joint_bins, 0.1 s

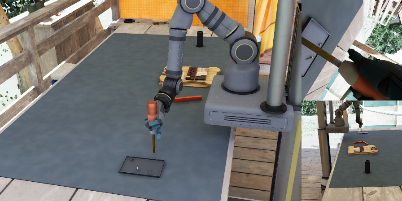R joints -6 41 18 132 124 55 102, 379 297 136, 75 53 -39, -60 80 -6, 0, tips 58 79 66, 17 26 67, 4 21 56. Torso joints 588. Base. Camera 26 1379 831, 25 -85 -46, -96 -26 -4

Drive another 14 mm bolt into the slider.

127 133 128 117 124 124 134 0 128 128 128 128 128 128 128 128 128 128 128 128 128
